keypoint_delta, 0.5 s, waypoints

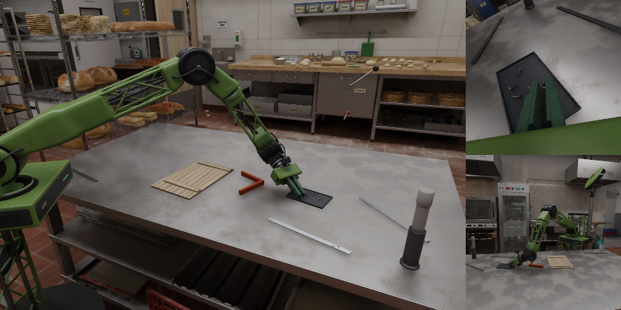R 244 591 1016, 43 48 -76, -87 0 -49, 10. Base. Camera 601, -1 38 93, 100 3 0

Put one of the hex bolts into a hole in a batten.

R500501500491500495508500505 B500500500
